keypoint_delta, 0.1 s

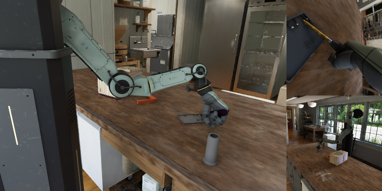R 314 409 754, -19 87 -46, 97 24 6, 0, tips 44 76 123, 27 49 78, 7 48 77, -13 45 71. Base. Camera 425, 1 32 95, 100 -2 0

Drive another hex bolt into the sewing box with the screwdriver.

R498499502506503499507502500t499502498i501507492m499508494r500503496 B500500500
